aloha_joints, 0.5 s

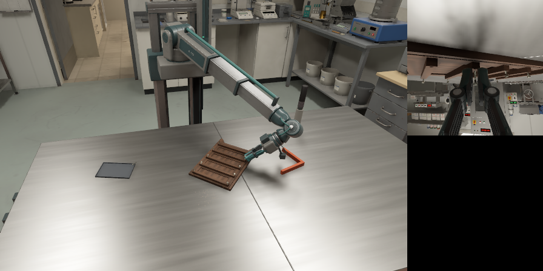R joints -26 74 193 193 -38 -106 -51, 741 184 39, -18 -74 -64, 97 -23 0, 6. Torso joints 689. Base. Camera 1616 -243 773, -81 20 -55, 24 97 0
[-0.451, 1.290, 0.193, 0.193, -0.670, -1.858, -0.885, 0.07, 0.689, 0.000, 0.000, 0.000]

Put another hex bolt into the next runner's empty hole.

[-0.451, 1.284, 0.193, 0.193, -0.669, -1.852, -0.881, 0.06, 0.689, 0.000, 0.000, 0.000]
